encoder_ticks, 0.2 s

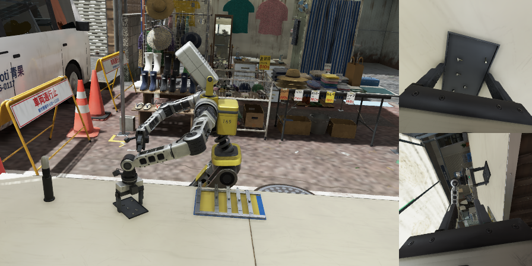R joints 66 14 -93 84 0 26 -25, 391 198 909, -12 99 0, -1 0 -100, 40. L joints 48 86 -66 84 -91 72 -49, 353 553 772, 0 1 -100, -72 -69 0, 96. Torso joints 339. Base. Camera 17 1840 1608, 3 -94 -34, -100 -5 5
2798,2202,987,3004,2051,2341,1761,40,2589,3030,1294,3003,1012,2862,1492,96,339,0,0,2048

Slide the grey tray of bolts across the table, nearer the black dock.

2798,2202,987,3005,2051,2341,1760,40,2591,3025,1299,3049,999,2867,1645,86,339,0,0,2048
